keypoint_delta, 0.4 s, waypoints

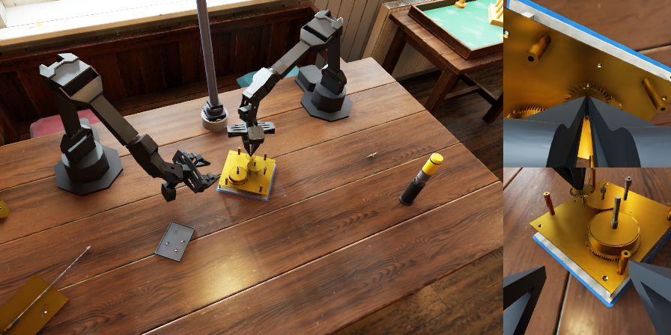R -57 919 702, 67 59 45, 56 0 -83, 60. L 66 930 793, 7 96 -28, 99 -2 16, 2. Camera 1001, 6 78 62, 100 -7 0

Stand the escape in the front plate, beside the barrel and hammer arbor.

R500500500497500504503500496 L500500499494499497503499499
